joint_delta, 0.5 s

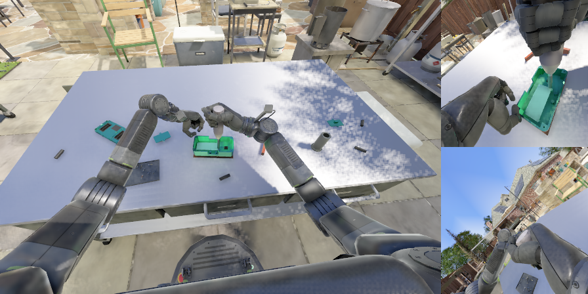R joints 30 20 -26 89 121 -48 3, 482 2 226, -36 93 9, 92 33 20, 0, tips 36 64 103, 20 35 75, 5 32 74, -9 28 71, -20 28 68. L joints 49 11 -32 73 54 -76 -12, 565 29 65, -18 -17 -97, -71 71 1, 1, tips 18 -35 106, 18 -60 108, 6 -44 72, -10 -41 65, -21 -39 58. Torso joints 269. Base. Head -7 50. Camera 99 -10 590, 59 -8 -80, -12 -99 1

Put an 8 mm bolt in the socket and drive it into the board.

R498499499497498498495500t498510494i501507478m500511479r498512478l499513479 L500500500500500500500501t500501500i500501500m500500501r500500500l500500500 B500500500
